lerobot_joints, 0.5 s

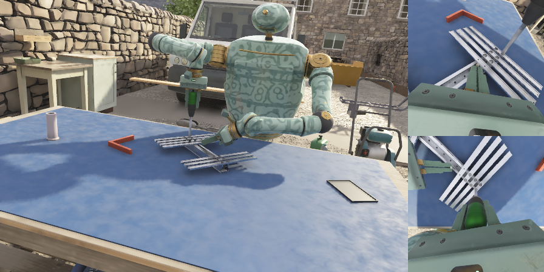R joints 117 58 -106 127 -116 100 20, 412 -237 181, 1 0 -100, 30 -95 0, 34. L joints 61 14 -74 84 -107 42 -50, 484 -139 53, 5 -86 -50, -100 -6 0, 2. Torso joints 258. Base. Camera 1591 230 457, -90 -31 -31, -35 93 9
{"right_j1.pos": 117.2, "right_j2.pos": 57.9, "right_j3.pos": -105.7, "right_j4.pos": 127.0, "right_j5.pos": -115.7, "right_j6.pos": 99.7, "right_j7.pos": 19.7, "right_grip.pos": 31, "left_j1.pos": 60.5, "left_j2.pos": 14.2, "left_j3.pos": -74.4, "left_j4.pos": 84.2, "left_j5.pos": -107.2, "left_j6.pos": 41.8, "left_j7.pos": -49.7, "left_grip.pos": 1, "t1.pos": 257.7, "forward.pos": 0.0, "left.pos": 0.0, "turn_left.pos": 0.0}

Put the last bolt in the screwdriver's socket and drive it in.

{"right_j1.pos": 116.9, "right_j2.pos": 57.9, "right_j3.pos": -105.8, "right_j4.pos": 126.9, "right_j5.pos": -115.7, "right_j6.pos": 99.4, "right_j7.pos": 19.7, "right_grip.pos": 22, "left_j1.pos": 59.6, "left_j2.pos": 13.6, "left_j3.pos": -74.4, "left_j4.pos": 82.5, "left_j5.pos": -106.1, "left_j6.pos": 41.0, "left_j7.pos": -51.8, "left_grip.pos": 0, "t1.pos": 257.6, "forward.pos": 0.0, "left.pos": 0.2, "turn_left.pos": 0.0}
